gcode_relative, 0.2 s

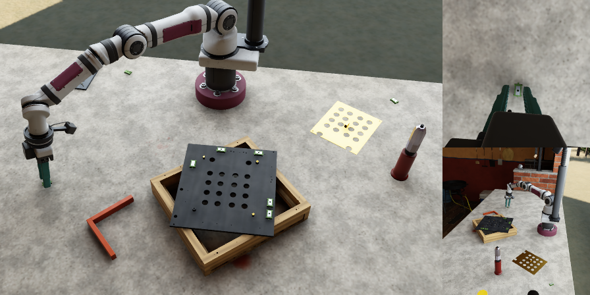R 460 -420 25, 14 -15 -98, -75 -66 -1, 25. Camera 1135 170 966, -67 -10 -73, -15 99 0

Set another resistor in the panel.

G91 G1 X-2.5 Y-0.3 Z-3.3 A0.0 B0.0 C0.5 S22.0
